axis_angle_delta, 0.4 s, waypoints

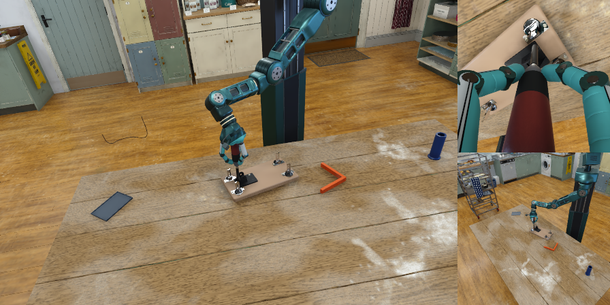R 114 -532 162, 3 0 -100, -100 -8 -3, 23, tips 0 -21 152, 16 9 151, -18 10 152. Base. Camera 897 -1123 870, -67 48 -56, 64 76 -11

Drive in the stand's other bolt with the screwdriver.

position: 0.1 0.0 -0.6; rotation: -0.34 -0.84 0.43 0.2; gripper: 0.9; thumb: 0.0 2.1 -1.1; index: -2.4 -1.6 -1.7; middle: 2.7 -1.6 -1.8
base: 0.0 0.0 0.0
